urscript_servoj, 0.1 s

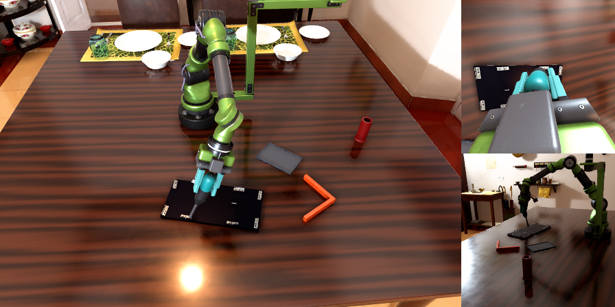R joints -23 31 -16 89 -35 55 8, 522 18 151, 32 -34 -88, -6 -94 34, 40. Camera 1111 41 865, -71 6 -70, 9 100 0
servoj([-0.4081, 0.5362, -0.2864, 1.5583, -0.6074, 0.9682, 0.1350])
rq_move(148)

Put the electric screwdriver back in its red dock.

servoj([-0.4583, 0.5618, -0.3104, 1.5392, -0.6611, 1.0042, 0.1690])
rq_move(174)
